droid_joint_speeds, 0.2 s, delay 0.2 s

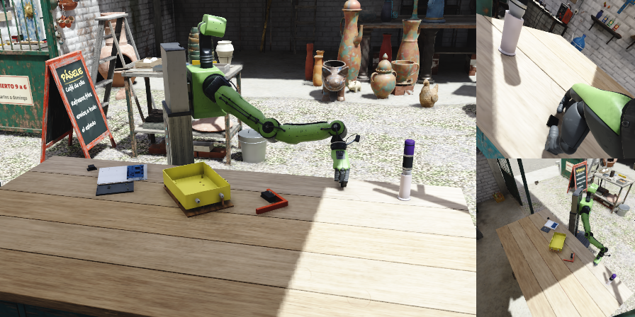R joints 44 52 46 -90 71, 443 -715 768, 0 0 -100, -31 -95 0, 17, tips 17 25 106, 17 69 108, 6 43 74, -10 40 66. Torso joints 521. Base. Camera -387 -2337 1590, 22 90 -37, 97 -25 -3

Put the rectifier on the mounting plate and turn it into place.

[-0.02, -0.01, -0.02, 0.03, 0.02, 0.82, 0.000, 0.000, 0.000, 0.000, 0.000, 0.000, 0.000, 0.000, 0.000, 0.000, 0.000, 0.000, 0.000, 0.000, 0.000, 0.00]
